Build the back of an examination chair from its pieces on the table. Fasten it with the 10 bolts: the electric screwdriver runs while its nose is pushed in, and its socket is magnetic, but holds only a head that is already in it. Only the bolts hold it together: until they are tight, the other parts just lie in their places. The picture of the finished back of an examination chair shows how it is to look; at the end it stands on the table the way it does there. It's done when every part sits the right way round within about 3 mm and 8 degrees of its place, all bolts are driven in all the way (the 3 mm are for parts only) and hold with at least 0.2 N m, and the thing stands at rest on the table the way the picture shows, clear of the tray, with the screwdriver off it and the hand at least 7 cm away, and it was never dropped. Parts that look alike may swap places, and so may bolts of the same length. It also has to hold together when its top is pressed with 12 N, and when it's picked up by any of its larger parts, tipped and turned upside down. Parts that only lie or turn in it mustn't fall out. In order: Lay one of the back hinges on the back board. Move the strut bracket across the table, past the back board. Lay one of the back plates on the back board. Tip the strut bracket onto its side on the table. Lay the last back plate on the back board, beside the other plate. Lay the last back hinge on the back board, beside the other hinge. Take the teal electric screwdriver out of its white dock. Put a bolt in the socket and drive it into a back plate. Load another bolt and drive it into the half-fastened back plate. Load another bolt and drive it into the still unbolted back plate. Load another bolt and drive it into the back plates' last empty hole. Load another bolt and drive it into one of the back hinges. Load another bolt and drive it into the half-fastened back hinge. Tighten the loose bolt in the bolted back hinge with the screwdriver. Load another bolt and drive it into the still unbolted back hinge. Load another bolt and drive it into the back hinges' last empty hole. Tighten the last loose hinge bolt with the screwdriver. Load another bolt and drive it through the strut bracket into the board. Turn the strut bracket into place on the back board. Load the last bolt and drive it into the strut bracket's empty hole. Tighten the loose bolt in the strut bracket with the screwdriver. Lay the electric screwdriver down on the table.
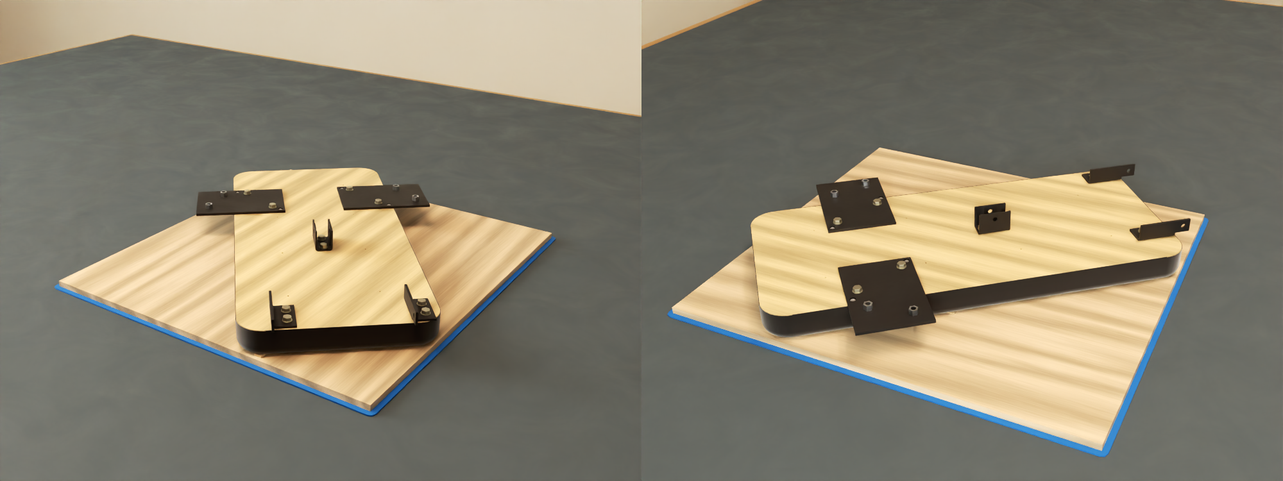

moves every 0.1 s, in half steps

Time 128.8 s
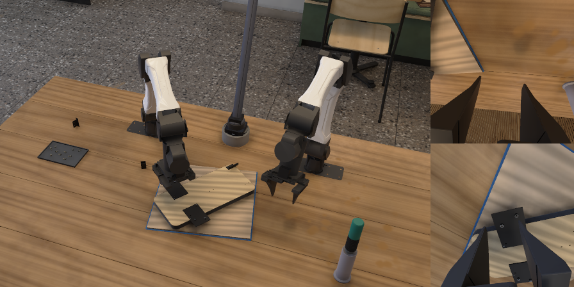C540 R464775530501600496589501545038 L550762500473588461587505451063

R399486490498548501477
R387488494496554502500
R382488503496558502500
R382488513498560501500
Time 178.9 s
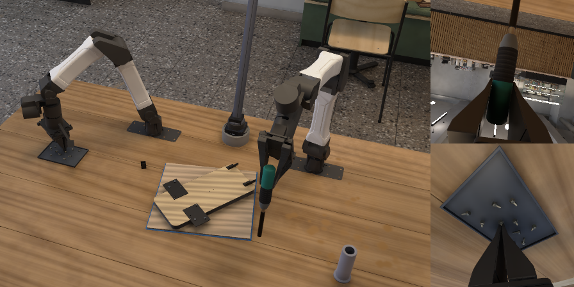C540 R365786580483598512426495432001 L529707463459537417590502457030

L401438560478522520500
L405436564478522520500
L410438571479522522500
L416438575479522524500
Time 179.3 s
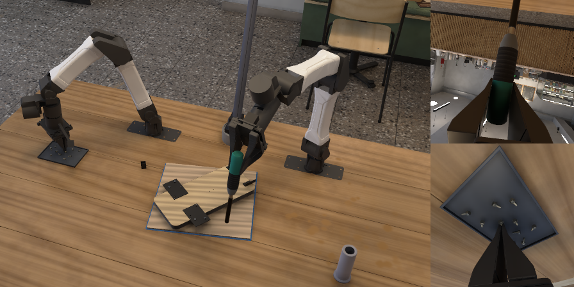C540 R365786580483598512426495432001 L511706476444533424582504442030

L420440580480522525500
L422442584483520526500
L426440589483520528500
L430436593486522529500
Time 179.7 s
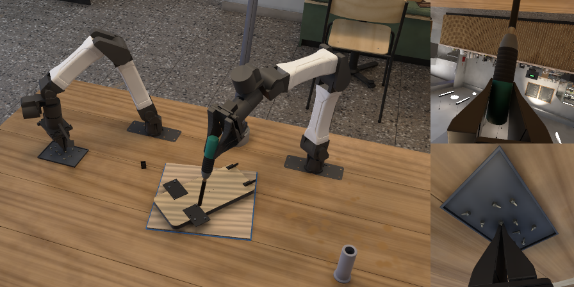C540 R365786580483598512426495432001 L495707493431528433571506430030

L440434596488522529500
L448434599489522531500
L453436603491522532500
L455438607491522532500
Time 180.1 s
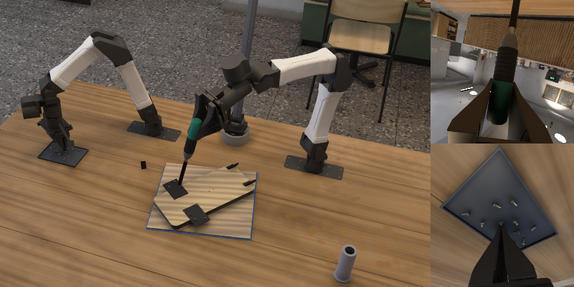C540 R365786580483598512426495432001 L483707513420523445558509419030

L461438606493522531500
L468438608496522532500
L478438595498518531500
L487438579499514530500
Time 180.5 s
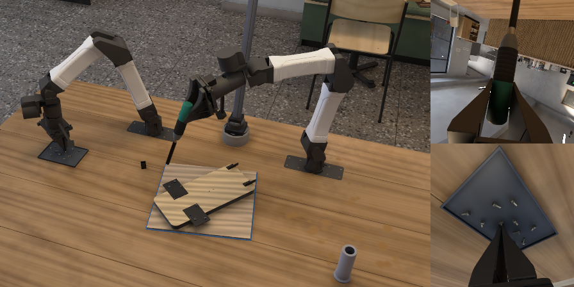C540 R365786580483598512426495432001 L476707534411519458544512411030

L494438554499510530500
L498436531
L499436513
hold
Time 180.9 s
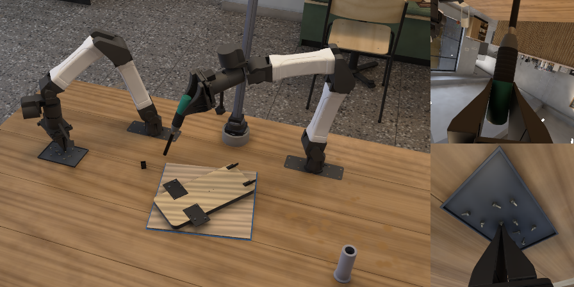C540 R365786580483598512426495432001 L475708542409517463539513409030

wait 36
R502502495
R501478491496498502500 L500436500500500526500
R504456483493498503500 L498444501501500523500
R510450466488498503500 L490462502500502522500
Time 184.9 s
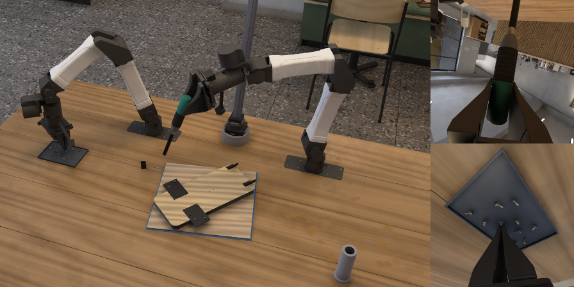C540 R367784579484598511427496432001 L475708542408517463539513409030

R521454446482494503500 L482474499499500520500
R536470425475490502500 L480478499
R553480413469488498500 L481474497
R571488410468488491500 L485470500
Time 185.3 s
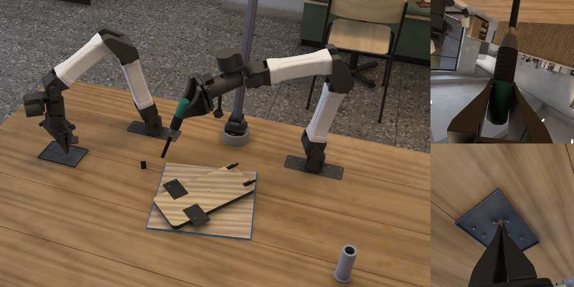C540 R373779567484599496431486429001 L473711542408516464539513409030

R581490413469486489500 L488466498500500517500
R586490415469486487500 L490460497
R590488420469484487500
R593482425468484485500
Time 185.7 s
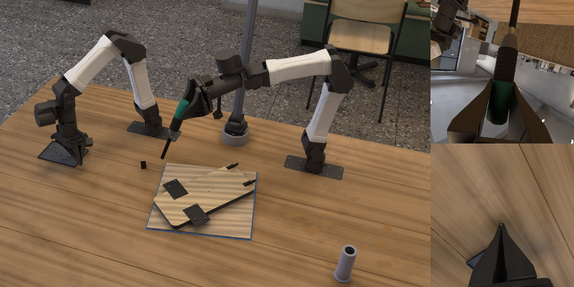C540 R390778551495597476436479426001 L473712542408516464538513409030

R598478432470484484500
R601478441471484482500
R605480451474484478500
R604478460476484478500
